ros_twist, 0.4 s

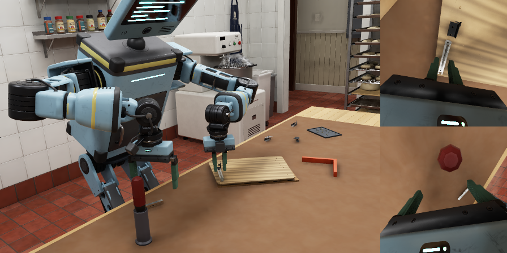R 482 -299 912, 1 0 -100, -90 -43 -1, 110. L 430 74 810, 1 0 -100, 72 70 1, 23. Base. Camera 1190 -922 1352, -64 71 -29, 75 65 -6

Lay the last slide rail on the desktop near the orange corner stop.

right_twist: {linear: {x: -0.018, y: 0.011, z: -0.009}, angular: {x: 0.00, y: 0.00, z: 0.00}}
right_gripper: {position: 0.110}
left_twist: {linear: {x: 0.000, y: 0.000, z: 0.000}, angular: {x: 0.00, y: 0.00, z: 0.00}}
left_gripper: {position: 0.023}
cmd_vel: {linear: {x: 0.000, y: 0.000}, angular: {z: 0.000}}
